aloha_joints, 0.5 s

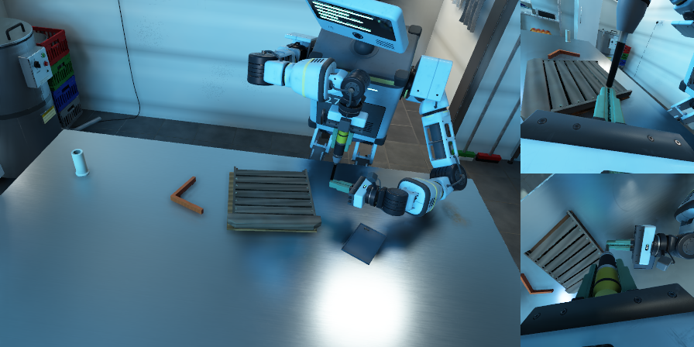R joints 132 8 -85 91 103 -97 84, 452 28 266, -1 -1 -100, 0 100 -1, 32. L joints 60 31 -40 96 119 -67 105, 452 37 110, -20 -97 -16, -98 20 0, 2. Torso joints 382. Base. Camera 1493 109 937, -74 -24 -63, -36 93 7
[1.043, 0.546, -0.705, 1.670, 2.069, -1.165, 1.839, 0.02, 2.301, 0.144, -1.476, 1.591, 1.801, -1.698, 1.467, 0.29, 0.382, 0.000, 0.000, 0.000]

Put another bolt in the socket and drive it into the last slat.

[1.043, 0.545, -0.702, 1.672, 2.077, -1.164, 1.838, 0.15, 2.301, 0.146, -1.472, 1.592, 1.802, -1.697, 1.468, 0.13, 0.382, 0.000, 0.000, 0.000]
